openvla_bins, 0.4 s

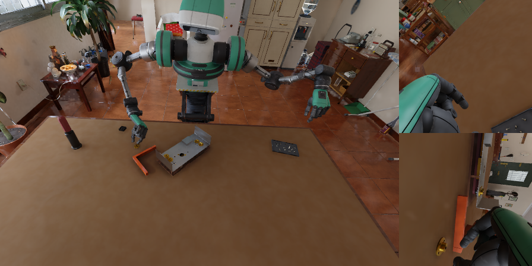R -341 42 976, -29 94 -15, 94 26 -22, 6, tips 15 31 124, 16 62 125, 6 43 74, -10 41 66, -21 39 60. L 539 -80 902, -7 73 67, 16 -66 73, 23, tips 15 -20 125, 15 -73 125, 7 -44 75, -10 -41 66, -21 -39 60. Base. Camera 1515, 7 -73 -68

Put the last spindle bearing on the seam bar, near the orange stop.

128 135 135 126 134 128 14 128 128 128 128 128 128 128 128 128 128 128 128 128 128 128 128 128 128 128 128 128 62 128 128 128 128 128 128 128 128 128 128 128 128 128 128 128 128 128 128
